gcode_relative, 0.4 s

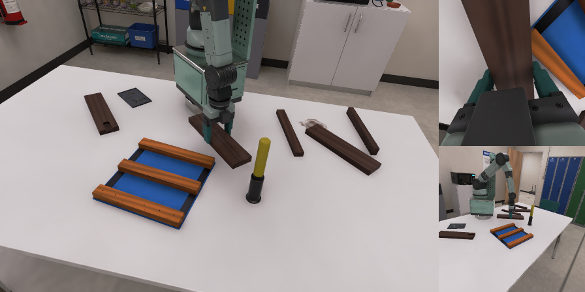R 154 314 92, 0 1 -100, 100 -2 0, 73. Camera 597 930 684, -45 -62 -65, -83 55 5

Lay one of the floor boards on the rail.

G91 G1 X90.5 Y-28.2 Z2.6 A-0.3 B0.0 C-14.2 S61.0
